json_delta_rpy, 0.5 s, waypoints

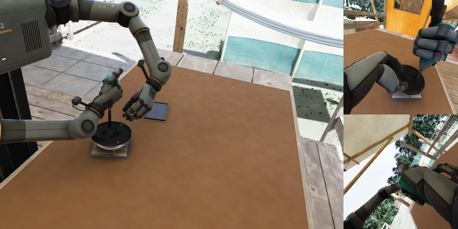R 444 98 1022, -67 66 34, 73 66 17, 0, tips 68 95 78, 24 36 85, 6 26 71, -12 22 64. L 523 106 890, -53 -52 -67, -69 72 -1, 30, tips 17 -24 124, 26 -70 124, 6 -70 124, -13 -40 66. Base. Camera 1046 -617 1478, -35 76 -55, 87 48 10

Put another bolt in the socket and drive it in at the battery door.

{"right": {"position": {"x": 1.5, "y": -0.9, "z": -0.6}, "rotation": {"roll": -0.3, "pitch": -1.2, "yaw": 0.3}, "thumb": {"thumb_x": -2.3, "thumb_y": 0.8, "thumb_z": 0.9}, "index": {"index_x": 0.0, "index_y": -1.6, "index_z": -6.0}, "middle": {"middle_x": 0.0, "middle_y": 0.9, "middle_z": -5.9}, "ring": {"ring_x": -0.1, "ring_y": 2.8, "ring_z": -6.3}}, "left": {"position": {"x": 0.5, "y": -0.3, "z": -0.3}, "thumb": {"thumb_x": 0.0, "thumb_y": -0.7, "thumb_z": 0.1}, "index": {"index_x": -0.2, "index_y": 0.7, "index_z": -0.2}, "middle": {"middle_x": 0.0, "middle_y": 0.6, "middle_z": 0.1}, "ring": {"ring_x": -0.2, "ring_y": 0.0, "ring_z": 0.1}}, "base": {"forward": -0.1, "left": 0.0, "turn_left": 0.0}}
